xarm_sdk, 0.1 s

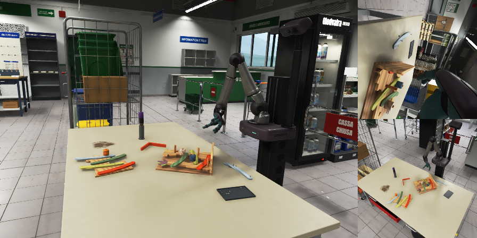R 407 -49 164, 87 12 -47, -11 99 4, 96, tips 15 -13 123, 24 106 124, 6 106 125, -10 40 66, -21 39 59. Base. Camera 1208 1304 573, -39 -90 -22, -92 39 3
arm.set_servo_cartesian([407.2, -48.9, 163.6, 175.2, 61.6, -177.9])
arm.set_gripper_position(850)
arm.move_thumb(15.5, -12.5, 122.9)
arm.move_index(24.0, 106.0, 123.8)
arm.move_middle(6.2, 106.3, 125.1)
arm.move_ring(-9.8, 40.3, 65.6)
arm.move_little(-21.4, 39.0, 59.4)
base.move(0.0, 0.0, 0.0)

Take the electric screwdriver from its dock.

arm.set_servo_cartesian([433.1, -79.7, 185.2, 161.2, 65.2, -199.6])
arm.move_thumb(15.5, -12.5, 123.1)
arm.move_middle(6.3, 106.2, 124.8)
arm.move_ring(-9.9, 40.6, 65.2)
arm.move_little(-21.4, 39.1, 58.8)
